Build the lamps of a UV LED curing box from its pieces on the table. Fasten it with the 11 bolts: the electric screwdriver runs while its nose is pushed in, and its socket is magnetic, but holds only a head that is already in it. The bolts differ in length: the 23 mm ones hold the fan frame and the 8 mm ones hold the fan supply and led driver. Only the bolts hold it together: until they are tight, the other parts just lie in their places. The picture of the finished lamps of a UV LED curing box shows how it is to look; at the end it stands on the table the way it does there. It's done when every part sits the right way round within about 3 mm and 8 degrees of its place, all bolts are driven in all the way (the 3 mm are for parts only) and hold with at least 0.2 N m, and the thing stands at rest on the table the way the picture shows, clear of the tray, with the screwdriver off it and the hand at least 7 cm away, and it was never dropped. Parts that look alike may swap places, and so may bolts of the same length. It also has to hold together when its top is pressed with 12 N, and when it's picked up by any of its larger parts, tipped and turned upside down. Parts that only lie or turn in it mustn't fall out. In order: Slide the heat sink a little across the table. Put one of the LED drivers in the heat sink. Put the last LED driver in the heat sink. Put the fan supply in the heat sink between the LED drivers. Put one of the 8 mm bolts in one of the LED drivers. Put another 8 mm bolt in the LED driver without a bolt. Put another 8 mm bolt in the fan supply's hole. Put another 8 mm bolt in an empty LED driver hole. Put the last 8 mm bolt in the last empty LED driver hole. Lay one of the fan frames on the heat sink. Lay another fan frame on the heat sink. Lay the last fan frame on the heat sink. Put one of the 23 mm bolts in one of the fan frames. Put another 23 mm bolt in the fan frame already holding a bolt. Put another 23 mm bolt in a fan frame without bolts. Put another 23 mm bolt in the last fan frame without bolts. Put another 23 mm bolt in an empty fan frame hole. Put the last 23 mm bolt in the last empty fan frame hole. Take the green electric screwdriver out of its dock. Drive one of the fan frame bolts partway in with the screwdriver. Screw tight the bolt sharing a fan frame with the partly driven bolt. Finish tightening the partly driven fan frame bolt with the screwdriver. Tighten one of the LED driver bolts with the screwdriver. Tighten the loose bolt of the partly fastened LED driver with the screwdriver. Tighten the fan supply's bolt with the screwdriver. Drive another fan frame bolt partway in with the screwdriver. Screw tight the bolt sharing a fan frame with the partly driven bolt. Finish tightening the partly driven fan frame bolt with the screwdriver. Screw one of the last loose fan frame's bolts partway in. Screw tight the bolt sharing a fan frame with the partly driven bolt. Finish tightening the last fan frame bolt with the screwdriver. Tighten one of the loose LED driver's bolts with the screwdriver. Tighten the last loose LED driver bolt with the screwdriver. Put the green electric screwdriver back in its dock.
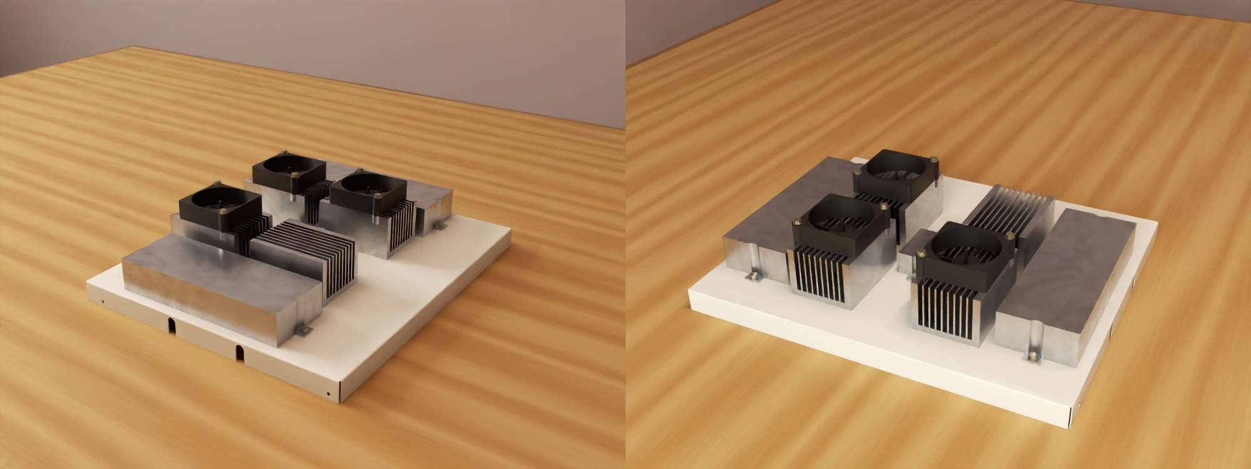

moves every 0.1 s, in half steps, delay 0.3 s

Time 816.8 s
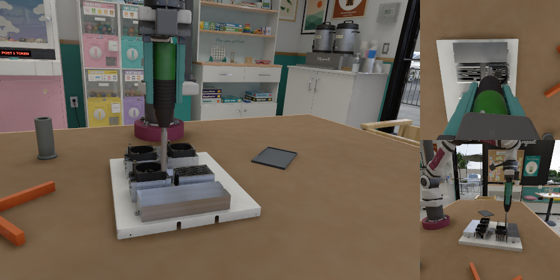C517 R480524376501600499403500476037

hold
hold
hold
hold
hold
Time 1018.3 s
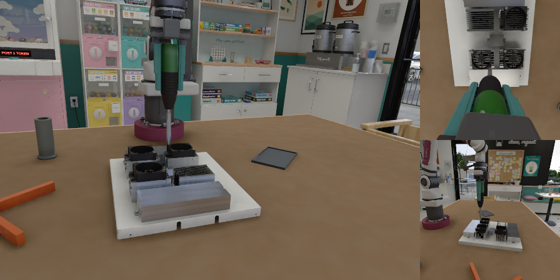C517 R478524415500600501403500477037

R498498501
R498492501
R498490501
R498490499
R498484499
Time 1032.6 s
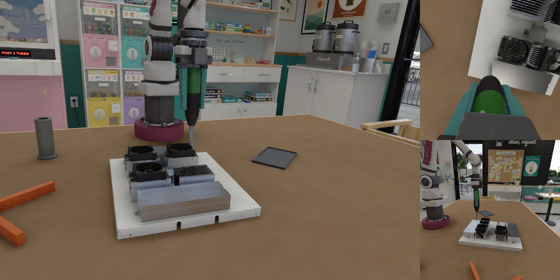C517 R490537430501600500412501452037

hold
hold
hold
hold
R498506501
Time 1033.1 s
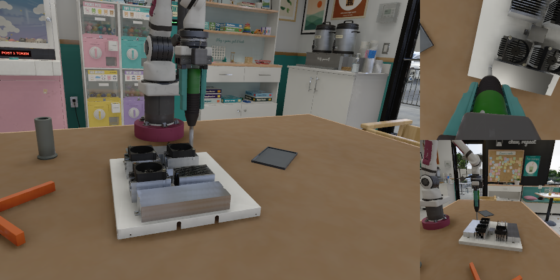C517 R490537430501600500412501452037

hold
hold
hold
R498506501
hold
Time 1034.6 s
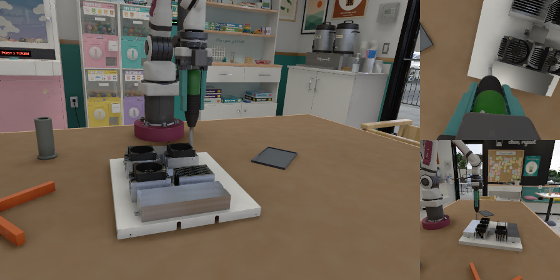C517 R490538430501600500413501451037

hold
hold
hold
hold
hold
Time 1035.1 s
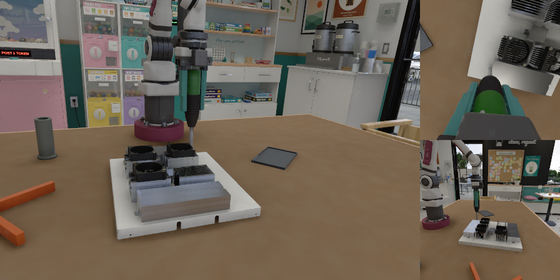C517 R490538430501600500412501452037

hold
hold
hold
hold
hold
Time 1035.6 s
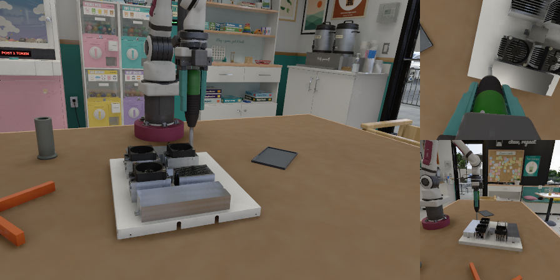C517 R490538430501600500412501452037

hold
hold
hold
hold
hold
hold
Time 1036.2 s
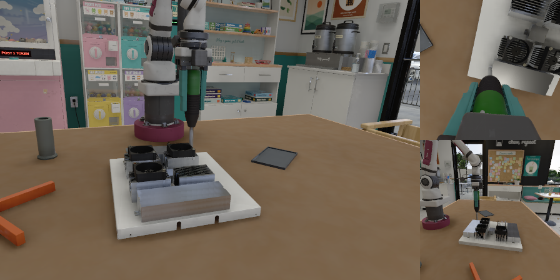C517 R490538430501600500412501452037

hold
hold
hold
hold
hold
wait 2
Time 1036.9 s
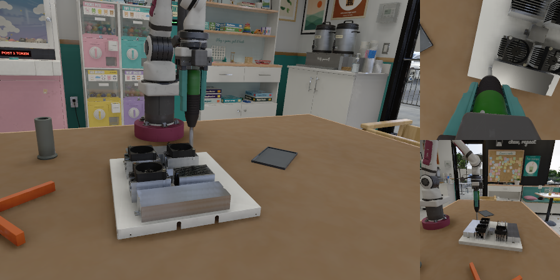C517 R490538430501600500412501452037

hold
hold
hold
hold
hold
hold
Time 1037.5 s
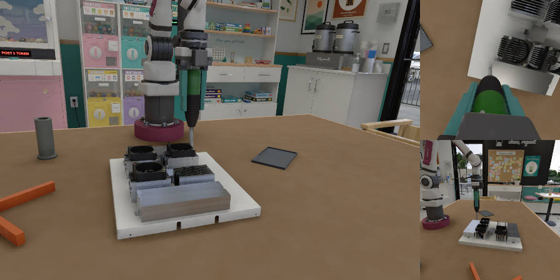C517 R490538430501600500412501452037

hold
hold
hold
hold
hold
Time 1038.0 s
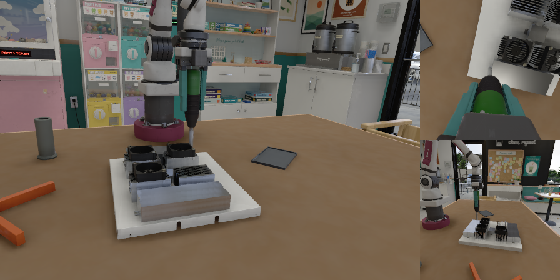C517 R490538430501600500412501452037

hold
hold
hold
hold
hold
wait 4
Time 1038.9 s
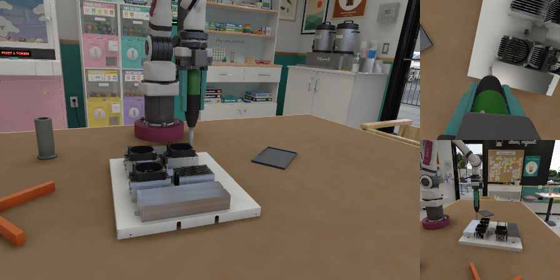C517 R490538430501600500412501452037

hold
hold
hold
hold
hold
hold
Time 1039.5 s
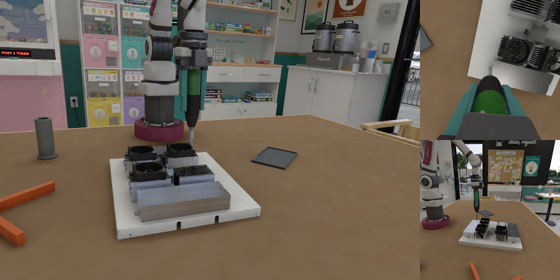C517 R490538430501600500412501452037

hold
hold
hold
hold
hold
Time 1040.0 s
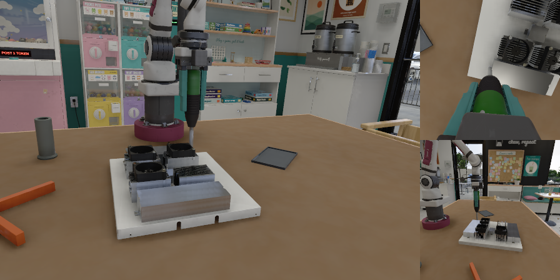C517 R490538430501600500412501452037

hold
hold
hold
R499502498
R499496498
R500492500
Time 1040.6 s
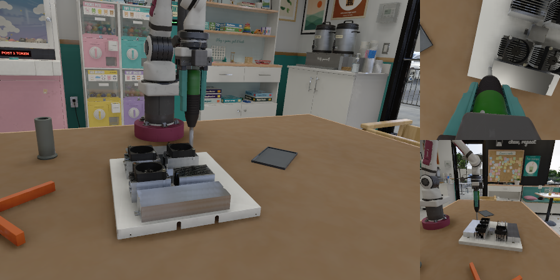C517 R490538430501600500412501452037

R500490500
R502488499
R502484499
R505480503
R510472507
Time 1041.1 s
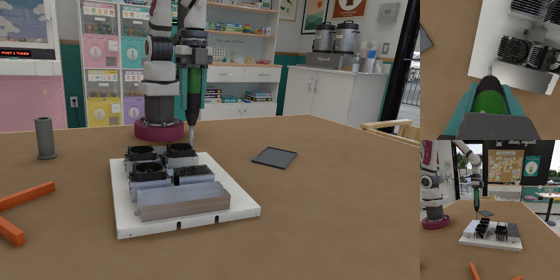C517 R490537430500600500412500452037

R512462505500502500500
R510452499500506500500
R497450490500510500500
R480452481500514500500
R456462469502520499500
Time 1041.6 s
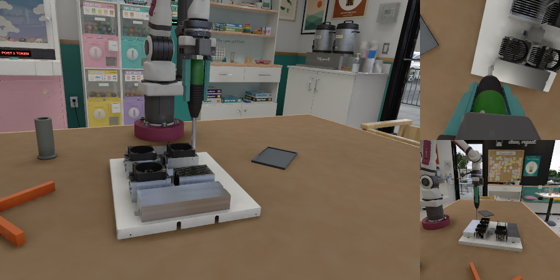C517 R492530431500600499412500452037

R432470459500526500500
R416484453501528502500
R408496454499528502500
R404506461499528502500
R404510469499528502500
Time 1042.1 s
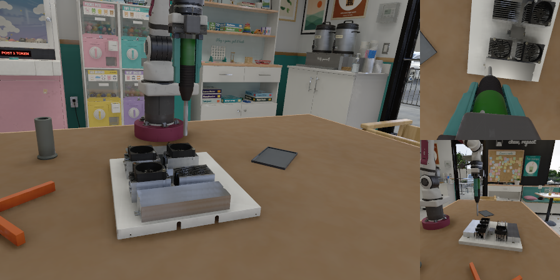C517 R484520425501600500406501466037

R409516478499526504500
R414520483499522504500
R428524489501518502500
R444528493501516502500
R466530497499512502500
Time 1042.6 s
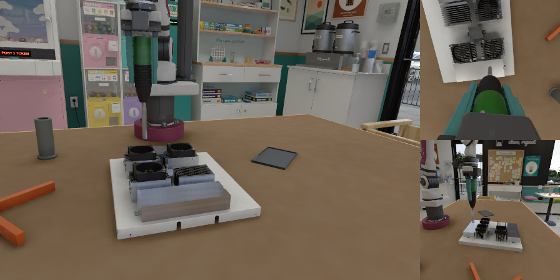C517 R461521417501600500401501490037

R485530500499508502500
R497526503
R501520504
R502510501
hold
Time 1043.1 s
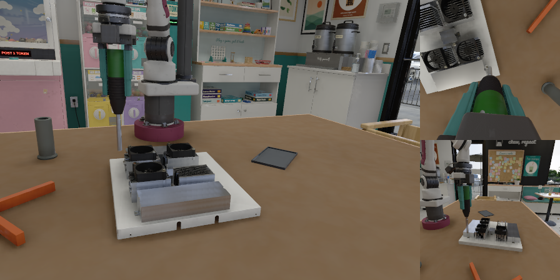C517 R449530415500600500400500503037

R500498500
hold
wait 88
R502502499
R504508501
R505510503
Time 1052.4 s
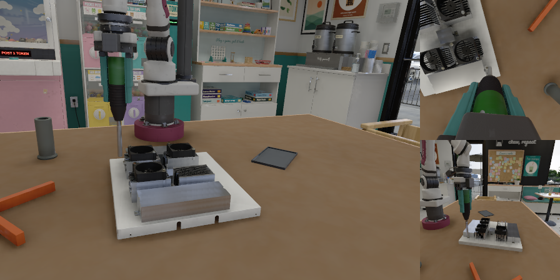C517 R449532415499600500400499502037

R503510503
R503508503
R502506501
R500504500
R500504500
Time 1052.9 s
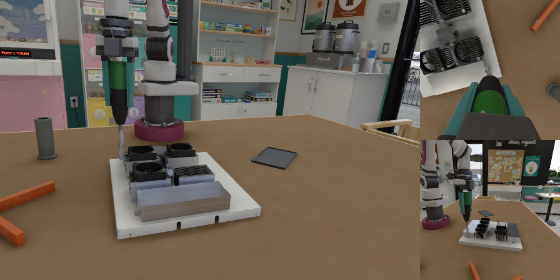C517 R450535416500600500400500502037

R502506501
hold
hold
R505504503
hold
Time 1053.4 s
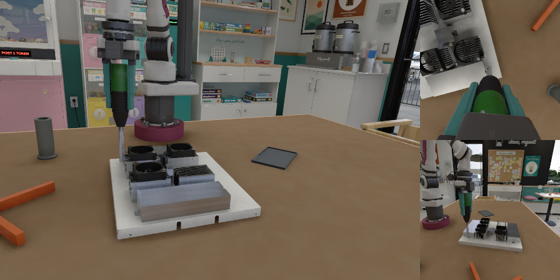C517 R450536416498600499400498502037

R507502504
hold
R507504502
hold
R500506500501500498500
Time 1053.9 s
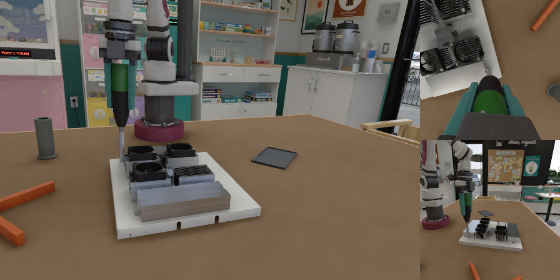C517 R451535416498600499400498502037

R500508500
R502508499
R502508499
hold
hold
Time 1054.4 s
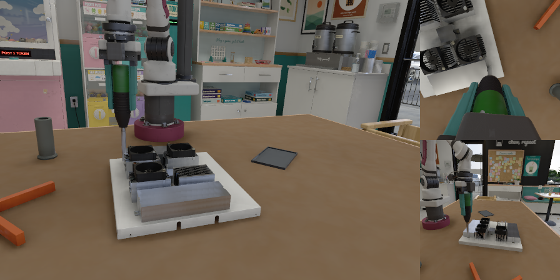C517 R451536416500600501400500502037

hold
hold
hold
R499506498
hold
